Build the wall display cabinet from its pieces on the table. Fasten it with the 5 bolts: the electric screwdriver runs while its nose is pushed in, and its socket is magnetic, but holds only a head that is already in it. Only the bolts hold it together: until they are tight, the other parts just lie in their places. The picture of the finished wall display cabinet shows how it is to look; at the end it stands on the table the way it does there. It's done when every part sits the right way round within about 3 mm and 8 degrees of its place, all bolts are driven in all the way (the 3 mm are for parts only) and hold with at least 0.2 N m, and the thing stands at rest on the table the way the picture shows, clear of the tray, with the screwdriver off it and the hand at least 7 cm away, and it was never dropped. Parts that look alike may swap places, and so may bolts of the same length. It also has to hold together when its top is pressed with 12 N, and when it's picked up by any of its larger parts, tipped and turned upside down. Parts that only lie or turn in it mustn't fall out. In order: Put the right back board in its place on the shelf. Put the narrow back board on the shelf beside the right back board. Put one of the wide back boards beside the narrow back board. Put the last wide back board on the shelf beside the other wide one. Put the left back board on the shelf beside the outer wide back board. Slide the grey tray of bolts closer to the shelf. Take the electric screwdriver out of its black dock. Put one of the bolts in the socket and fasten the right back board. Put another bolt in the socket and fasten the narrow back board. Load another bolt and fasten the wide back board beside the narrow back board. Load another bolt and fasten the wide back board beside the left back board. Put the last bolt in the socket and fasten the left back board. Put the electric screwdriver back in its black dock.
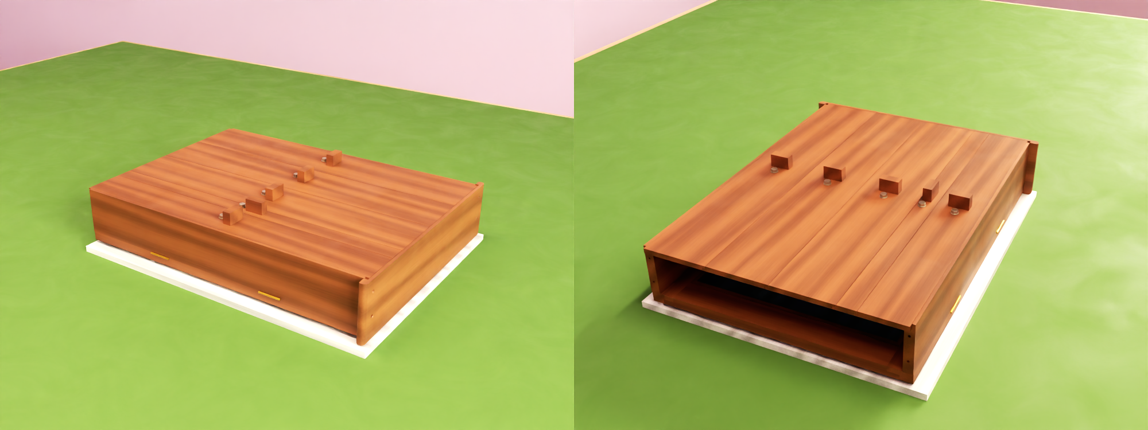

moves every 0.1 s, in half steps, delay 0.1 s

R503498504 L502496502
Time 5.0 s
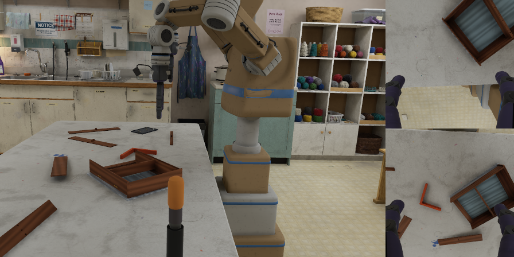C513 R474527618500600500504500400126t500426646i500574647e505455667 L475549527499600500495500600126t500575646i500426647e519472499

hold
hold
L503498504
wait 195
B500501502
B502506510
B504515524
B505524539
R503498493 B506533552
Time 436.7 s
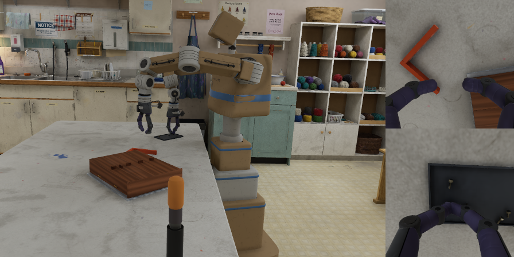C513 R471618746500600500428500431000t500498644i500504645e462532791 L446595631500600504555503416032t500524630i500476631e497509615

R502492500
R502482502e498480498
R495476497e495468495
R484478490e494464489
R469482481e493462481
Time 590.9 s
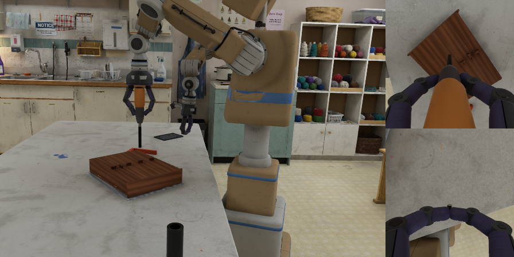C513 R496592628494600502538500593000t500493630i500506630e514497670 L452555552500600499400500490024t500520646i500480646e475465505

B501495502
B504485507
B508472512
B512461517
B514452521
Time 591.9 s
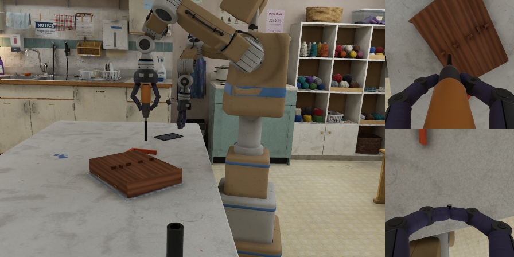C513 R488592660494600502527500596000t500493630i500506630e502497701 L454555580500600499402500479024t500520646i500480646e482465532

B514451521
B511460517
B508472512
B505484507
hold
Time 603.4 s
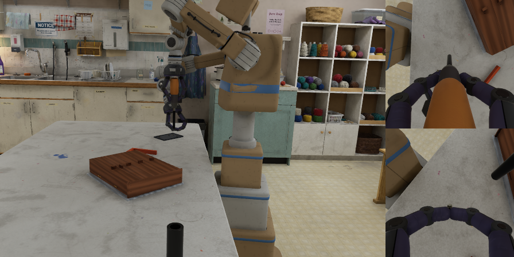C513 R484591637531582451415501447000t500493630i500506630e492519711 L479552620501600499404500472024t500520646i500480645e486462569

R504498489478530489500
R506498489476532490500
R506498489476532491500
R507498491475530494500
R507498491475530496500
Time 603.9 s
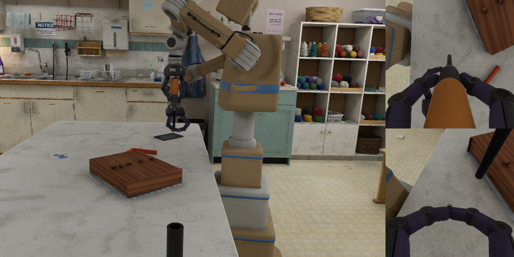C513 R485592634521567429404501473000t500493630i500506630e500532725 L479552620501600499404500472024t500520646i500480645e486462569

R508498489475532496500
R508498489475532496500
R506498487473532498500
R502498488474530500500
R502500488474530502500t500501499i500495496
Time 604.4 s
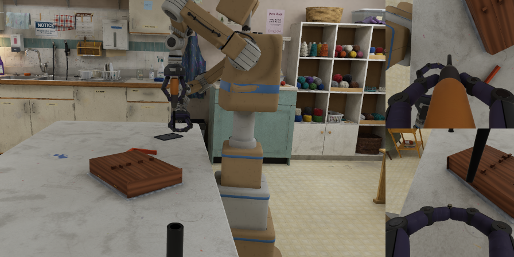C513 R487592631500548412400502501000t500494630i500506630e514546735 L479552620501600499404500472024t500520646i500480645e486462569

R500502488474532504500
R500502488476532504500
R498502488477532506500
R498502486475532508500
R498500486475532510500i500495497
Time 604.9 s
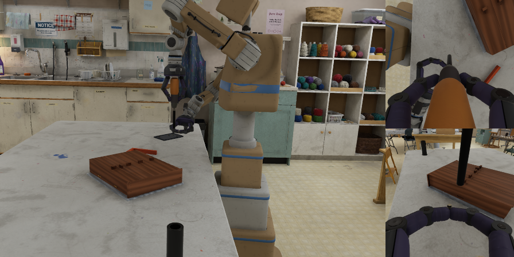C513 R486593627473528408404502528000t500493629i500506630e530558737 L479552620501600499404500472024t500520646i500480645e486462569

R498498486477532510500e558540471
R498498484478532512500
R493500483479530511500
R490498477483526511500
R490498477487520508500
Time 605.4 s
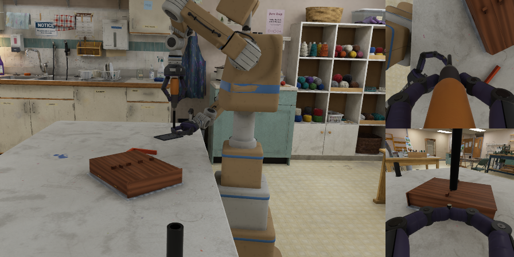C513 R484593624448507415415502553000t500493629i500505630e546569729 L479552620501600499404500472024t500520646i500480645e486462569

Rt500502500
hold
R502496500
Rt500502499
hold
hold
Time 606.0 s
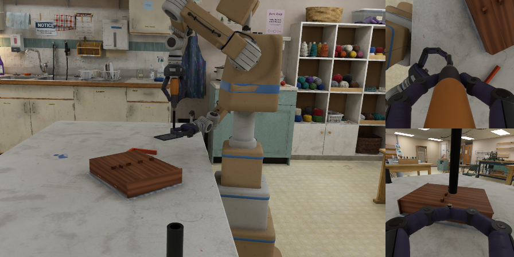C513 R483593621442502419419502558000t500493630i500506630e549572722 L479552620501600499404500472024t500520646i500480645e486462569

hold
L502496500
R499498494500502502500
R495498491498504502500
R495498491
R495498493
hold
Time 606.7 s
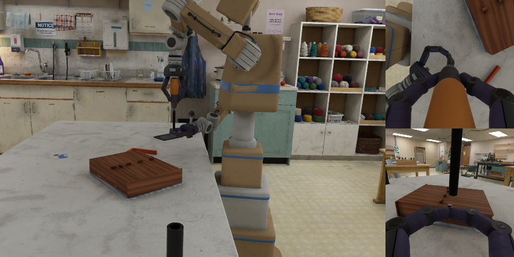C513 R482594620441501420420502559000t500493630i500506630e549572720 L479552620501600499404500472024t500520646i500480645e486462569

R499498496
R500498498
hold
hold
hold
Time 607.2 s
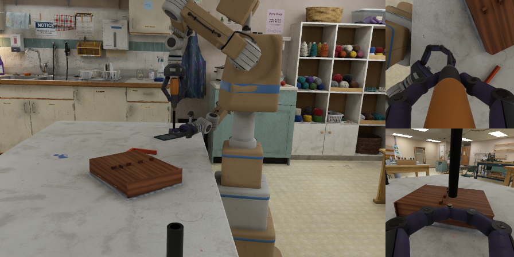C513 R481594619441501420420502559000t500493630i500506630e549572719 L479552620501600499404500472024t500520646i500480645e486462569

R502498500498502500500
hold
R502498500500500500500
hold
hold
hold
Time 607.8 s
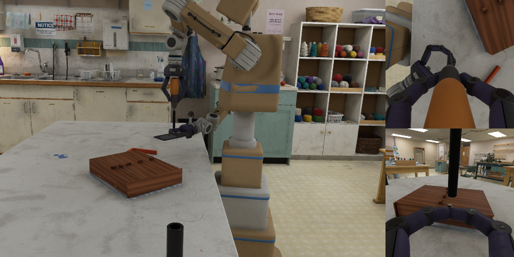C513 R481594619440501420420502560000t500493630i500506630e549572719 L479552620501600499404500472024t500520646i500480645e486462569

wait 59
R502496500
R504494501
R505492503
R503488506
R503484506
R503486504
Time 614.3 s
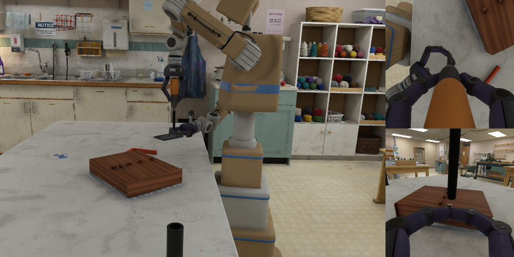C513 R481592620440501420420502560000t500493630i500506630e549572720 L479552620501600499404500472024t500520646i500480645e486462569

R502488502
R504490501
R504492501
R504494499
R502494500
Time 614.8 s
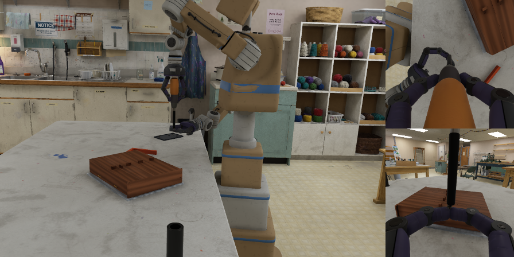C513 R482590621440501420420502560000t500493630i500506630e550572722 L479552620501600499404500472024t500520646i500480645e486462569

R502494500
hold
hold
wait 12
L504498501500508500500
L504498501500536500500
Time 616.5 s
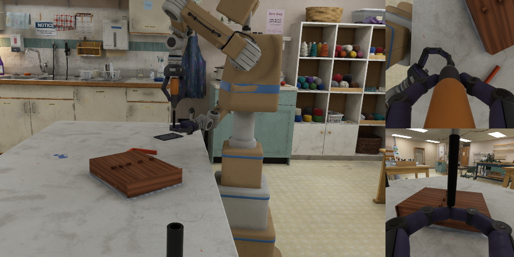C513 R482590621440501420420502560000t500493630i500506630e550572722 L479552620501600499404500472024t500520646i500480645e486462569

L504496501500566500500i500540476
L502496500500580500500
L502496500500582500500e509488505
L502496500500580500500
Ri500494496 L504496499500580502500
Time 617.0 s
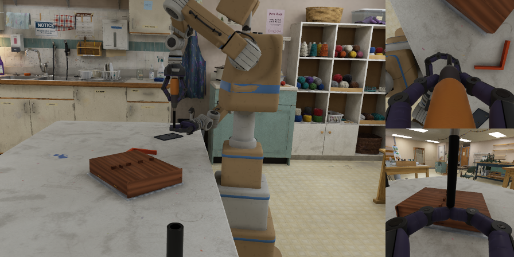C513 R482589621440501420420502560000t500493630i500506630e550572722 L480552621500600498404501527024t500520646i500480645e488460570

Rt500503498 L504496499500582502500
Rt500504498i500493495 L502496500500582500500e511488504
Ri500492495 L502496502500582500500
L502496502500580500500
L502496500500580500500
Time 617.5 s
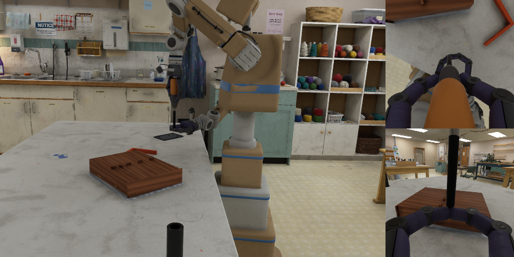C513 R482590621440501420420502560000t500493630i500506630e550572722 L481552621499600499447500585024t500520646i500480645e490457570

L502496498502580500500
L502496498502582500500
L502496500500566500500e509490505
L502496500500506500500
R502496500 L502496502500448500500
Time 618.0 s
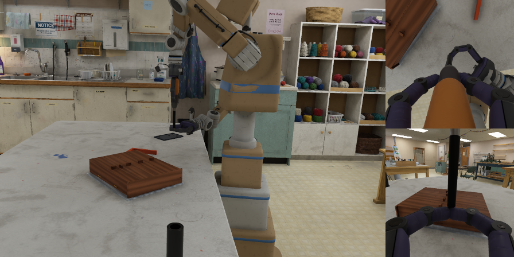C513 R482590621440501420420502560000t500493630i500506630e550572722 L481552620499600500515500599024t500520646i500480645e492455571

L502496500500418500500
L502496498500422500500
L504498497500450502500
hold
hold
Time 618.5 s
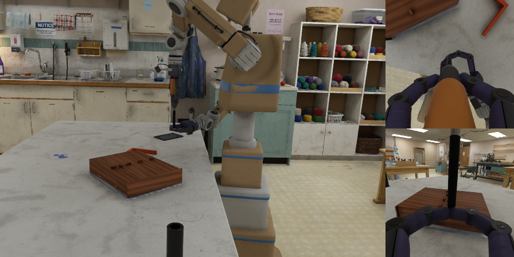C513 R482589621440501420420502560000t500493630i500506630e550572722 L481552621499600500463500593024t500520646i500480645e490457570

hold
L502498500
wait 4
Ri500493495
Rt500503499i500494496
Rt500502499i500495496
hold
Rt500501499i500496497
R502498500
hold
R502502500t500501500i500497498
R502508500
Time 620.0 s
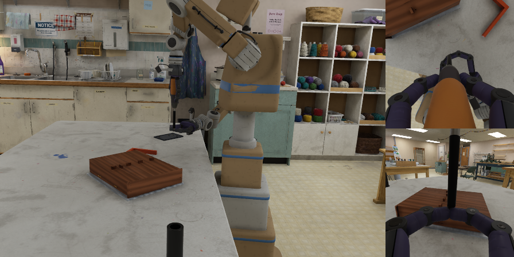C513 R482590621440500420420502560000t500493630i500506630e550572722 L481552621499600500462500593024t500520646i500480645e490457570

R502512500
R502514500
R502514500
R502514500
R502510500
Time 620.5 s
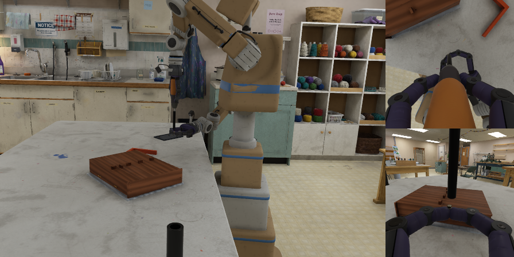C513 R482593621440500420420502560000t500493630i500506630e550572721 L481552621499600500462500593024t500520646i500480645e490457570

hold
hold
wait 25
L506498499500500498500
L514500498
L514500500
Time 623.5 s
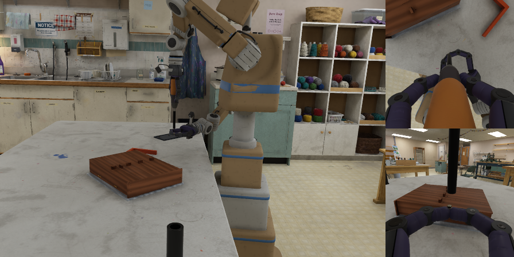C513 R482594621440501420420502560000t500493630i500506630e550572720 L481552621499600500462500593024t500520646i500480645e490457570

L510498498
hold
hold
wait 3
Ri500498498 Lt500472486
hold
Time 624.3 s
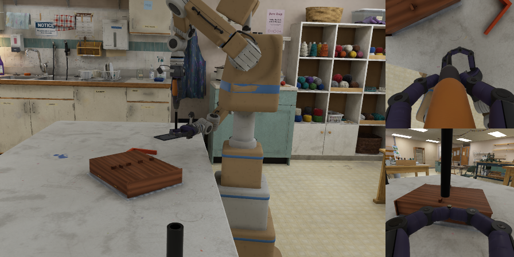C513 R482594621440501420420502560000t500493630i500506630e550572720 L483553621500600500462500593024t500520646i500480645e490457570

hold
hold
Ri500497498
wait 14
Rt500501499
hold
hold
hold
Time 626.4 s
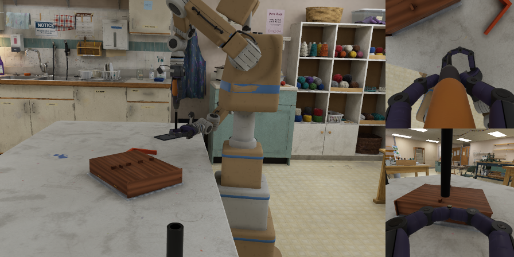C513 R482594621440501420420502560000t500493630i500506630e550572720 L483553621500600500462500593024t500520646i500480645e490457570

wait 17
Rt500502499
R504496499t500504498i500494496
R506494499i500493496
R508490499t500504497
R508486499e495496507
R508486501
R509486503
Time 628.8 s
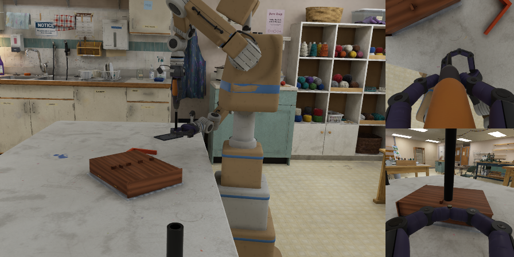C513 R483593621440501420420502560000t500493630i500506630e550572721 L483553621500600500462500593024t500520646i500480645e490457570

R506488501
R504492501
R502492500
R502494500
R502494500
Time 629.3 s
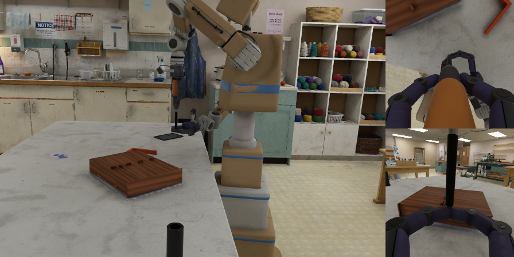C513 R484591621440501420420502560000t500493630i500506630e550572722 L483553621500600500462500593024t500520646i500480645e490457570

hold
hold
R502496498
hold
hold
R502496500
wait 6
L502496502
L502496502500496500500
L502496502500470500500e501500504
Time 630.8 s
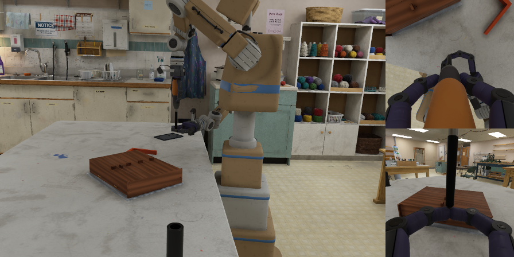C513 R484590621440501420420502560000t500493629i500506630e550572722 L483553621500600500462500593024t500520646i500480645e490457570

Rt500502499i500495498 L502496500500440500500
L502496498500422500500
L502496498500418500500
Rt500503498i500495497 L504498499500418500500
Rt500504497i500494496 L504496499500420500500e494508499
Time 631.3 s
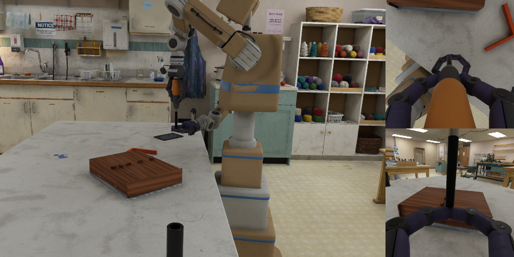C513 R484590621440501420420502560000t500493630i500506630e550572722 L482552621500600499426501568024t500520646i500480645e488459570

L504496497500418500500
Rt500505497i500493495 L504496497500418500500
L504498497500420500500
L502498498500418500500e494510499
L504498499500418500500
